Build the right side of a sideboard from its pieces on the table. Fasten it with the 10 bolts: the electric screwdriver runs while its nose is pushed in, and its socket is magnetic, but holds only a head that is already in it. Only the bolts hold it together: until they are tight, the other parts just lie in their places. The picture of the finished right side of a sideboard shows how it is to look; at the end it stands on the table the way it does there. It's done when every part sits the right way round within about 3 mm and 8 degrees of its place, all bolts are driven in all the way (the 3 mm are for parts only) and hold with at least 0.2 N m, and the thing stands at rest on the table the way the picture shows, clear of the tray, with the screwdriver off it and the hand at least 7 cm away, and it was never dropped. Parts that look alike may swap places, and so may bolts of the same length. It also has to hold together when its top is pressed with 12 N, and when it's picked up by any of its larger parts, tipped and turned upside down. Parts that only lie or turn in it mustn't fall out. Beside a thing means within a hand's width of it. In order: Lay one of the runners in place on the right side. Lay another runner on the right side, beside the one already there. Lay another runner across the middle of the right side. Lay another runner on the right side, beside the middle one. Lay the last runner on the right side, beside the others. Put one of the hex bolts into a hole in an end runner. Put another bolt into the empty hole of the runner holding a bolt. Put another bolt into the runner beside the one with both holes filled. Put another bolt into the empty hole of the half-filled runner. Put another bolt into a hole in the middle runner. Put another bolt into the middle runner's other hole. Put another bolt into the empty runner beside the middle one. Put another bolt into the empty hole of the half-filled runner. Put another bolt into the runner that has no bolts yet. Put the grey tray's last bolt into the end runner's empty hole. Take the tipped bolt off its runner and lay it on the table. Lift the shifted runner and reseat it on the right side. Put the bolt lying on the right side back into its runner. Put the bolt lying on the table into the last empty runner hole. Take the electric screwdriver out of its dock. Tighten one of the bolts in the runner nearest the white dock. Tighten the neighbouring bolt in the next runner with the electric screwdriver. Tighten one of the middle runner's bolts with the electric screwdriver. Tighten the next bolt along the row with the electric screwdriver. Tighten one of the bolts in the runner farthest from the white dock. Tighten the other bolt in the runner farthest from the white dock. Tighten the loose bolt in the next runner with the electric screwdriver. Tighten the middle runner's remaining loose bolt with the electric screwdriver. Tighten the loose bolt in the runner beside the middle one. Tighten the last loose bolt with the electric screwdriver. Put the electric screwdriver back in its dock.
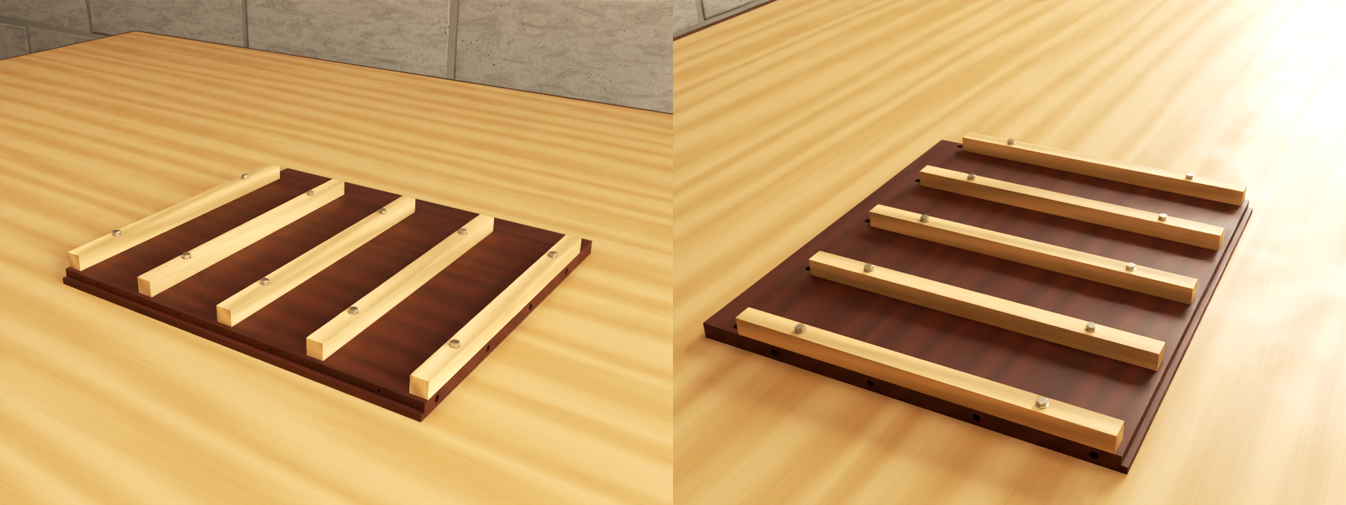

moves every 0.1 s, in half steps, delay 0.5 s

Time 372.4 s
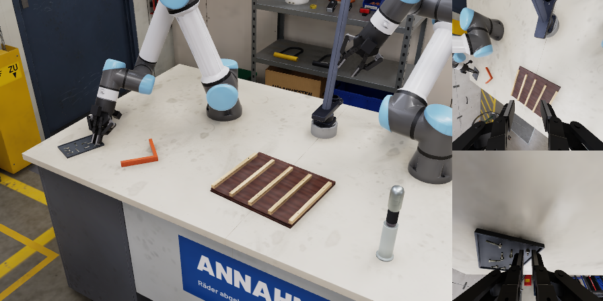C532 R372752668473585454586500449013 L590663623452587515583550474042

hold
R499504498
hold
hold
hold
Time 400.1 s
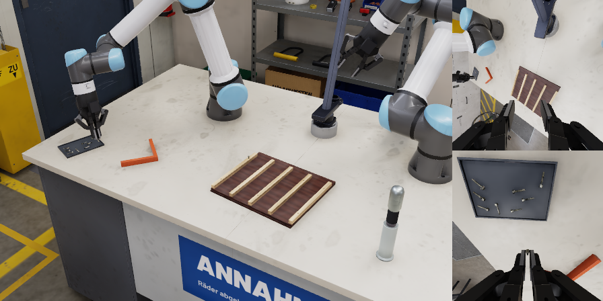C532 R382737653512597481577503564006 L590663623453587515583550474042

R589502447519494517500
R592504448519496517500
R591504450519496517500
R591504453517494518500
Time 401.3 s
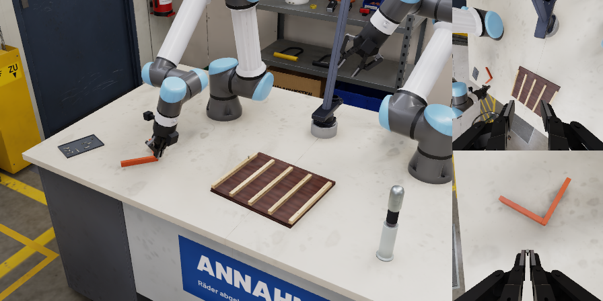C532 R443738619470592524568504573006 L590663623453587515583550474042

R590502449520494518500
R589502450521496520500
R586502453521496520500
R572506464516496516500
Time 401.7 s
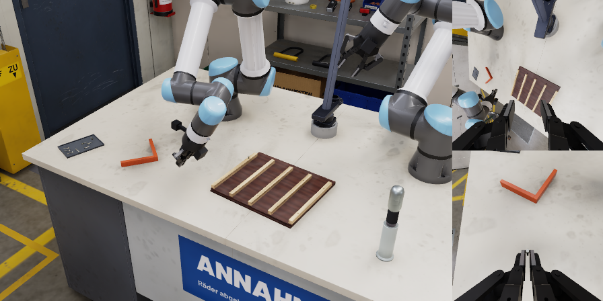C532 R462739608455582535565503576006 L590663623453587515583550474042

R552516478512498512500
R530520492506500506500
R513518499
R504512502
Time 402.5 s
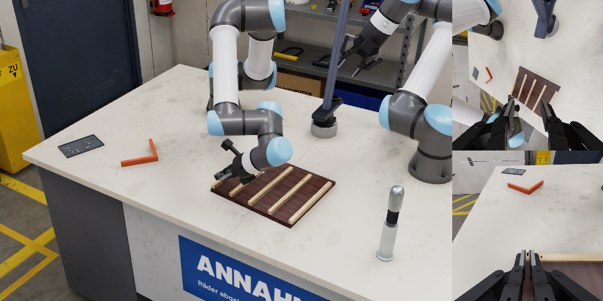C532 R490743594438562548561500579006 L590663623452587515583550474042

hold
hold
hold
hold
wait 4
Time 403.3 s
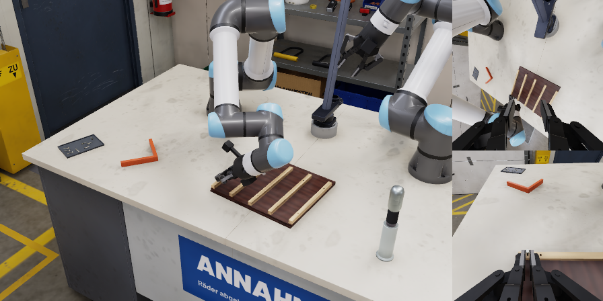C532 R490744594438562548561500579006 L590663623452587515583550474042

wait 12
R502500503
R504500507
R506500510
R508502514
R510502517
R511502519
R510502513
R507504508
R503504505
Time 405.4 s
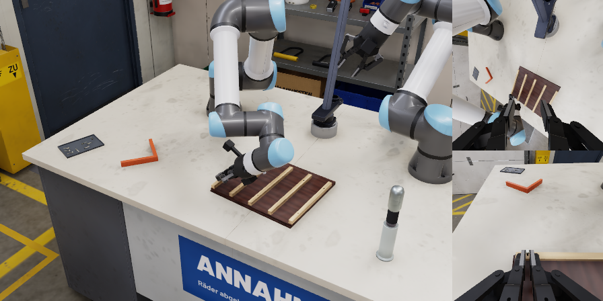C532 R491744596438562548561500579006 L590663623452587515583550474042

R499504503
R500504500
R500506500
R500506500
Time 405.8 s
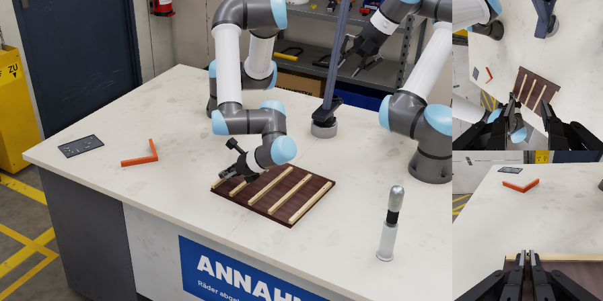C532 R493744599438562547561500579006 L590663623452587515583550474042

R498506501
hold
R500504500
hold
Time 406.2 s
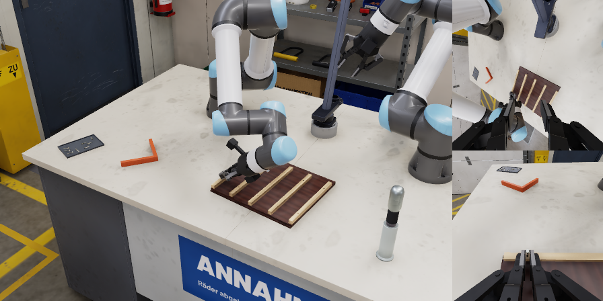C532 R494745600438562548561500579006 L590663623452587515583550474042

hold
hold
hold
hold
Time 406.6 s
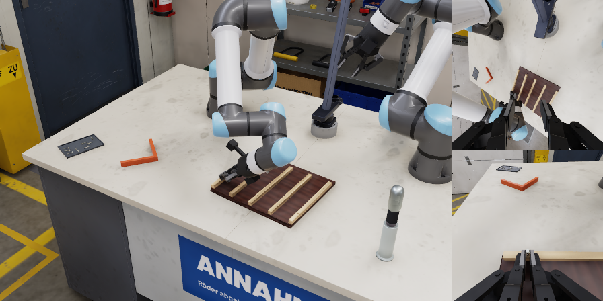C532 R493746600438562548561500579006 L590663623452587515583550474042

hold
hold
hold
hold
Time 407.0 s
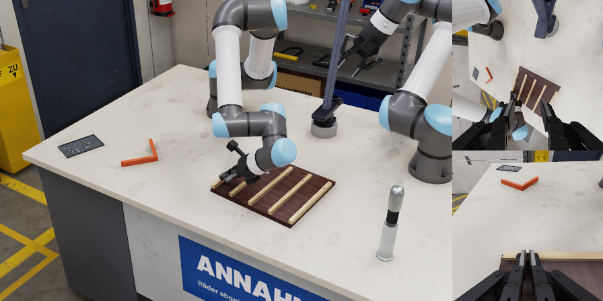C532 R494747600438562548561500579006 L590663623452587515583550474042

hold
hold
hold
hold
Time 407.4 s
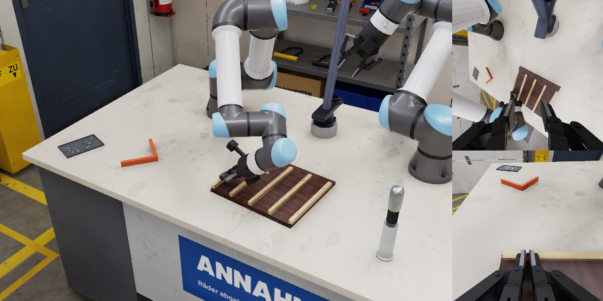C532 R494747600438562548561500579006 L590663623452587515583550474042

hold
hold
hold
hold
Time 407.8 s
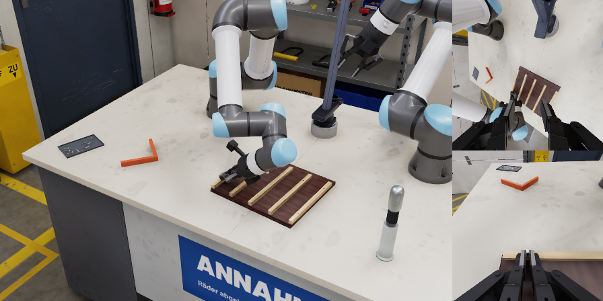C532 R494747600438562548561500579006 L590663623452587515583550474042

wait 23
R500500500500500500515
R500500500500500500506
hold
hold
hold
hold
hold
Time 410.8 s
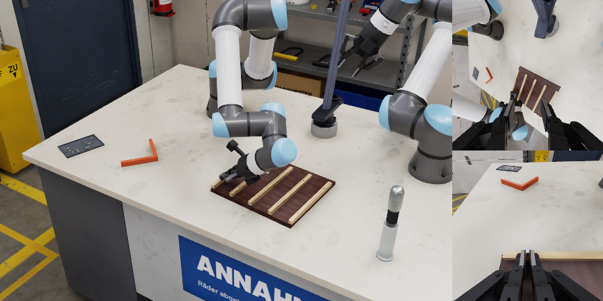C532 R494747600438562548561500579020 L590663623452587515583550474042

R503492498
R506482494
R504472495497504502500
R497466502493508504500
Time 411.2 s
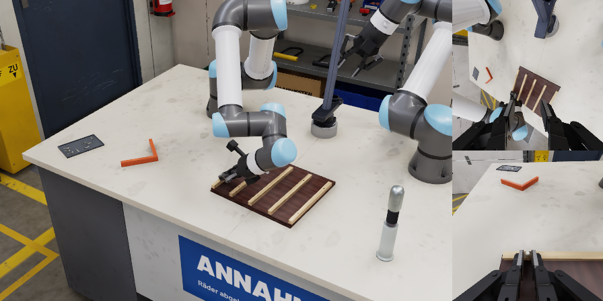C532 R494747600438562548561500579012 L590663623452587515583550474042

R483470510485514506500
R467482522478520511500
R457490530477524512500
R453492530474526511500
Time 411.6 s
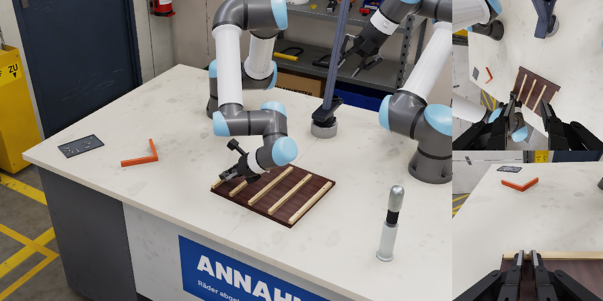C532 R494744599438562548561501579012 L590663623452587515583550474042

R451492531474526511500
R453492530474526511500
R455494529477526512500
R455496529477526512500
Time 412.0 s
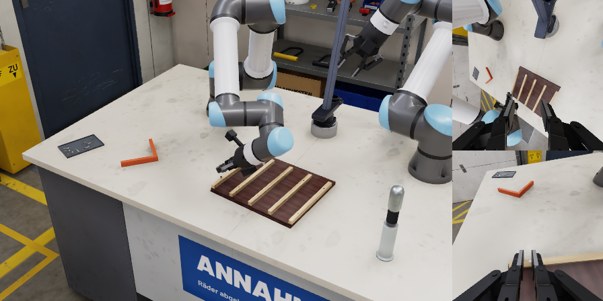C532 R489739603440565547570514570012 L590663623452587515583550474042

R455498529477526512500
R452496529476528510500
R450496530476528510500
R452496529477528512500
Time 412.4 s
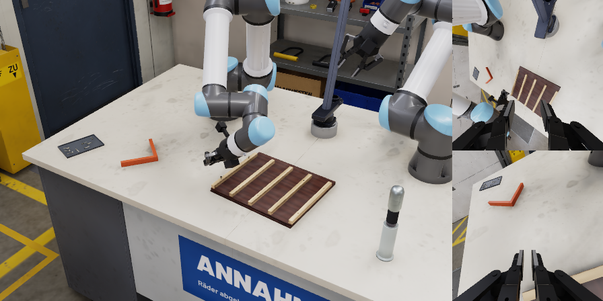C532 R479737609444569546580532550012 L590663623452587515583550474042

R453496530478528511500
R449498532478528511500
R448498531478528511500
R450498530478528511500
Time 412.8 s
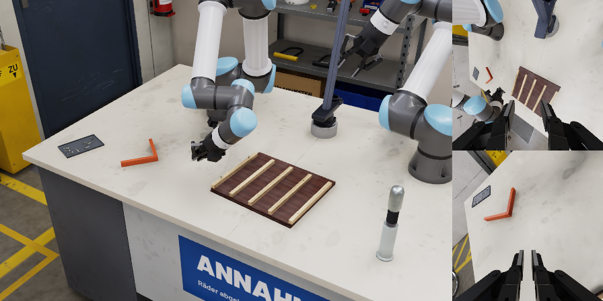C532 R468736616448573544585546525012 L590663623452587515583550474042

R452496529478530511500
R455498529480530510500
R455498529480530510500
R451498531480530510500
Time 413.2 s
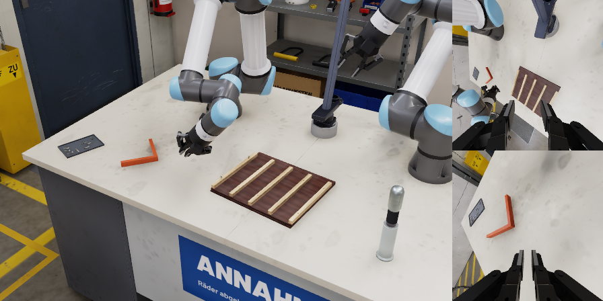C532 R457736623451576543584555498012 L590663623452587515583550474042

R453500530480530510500
R455502529480530510500
R452502529482530509500
R450500530482532509500
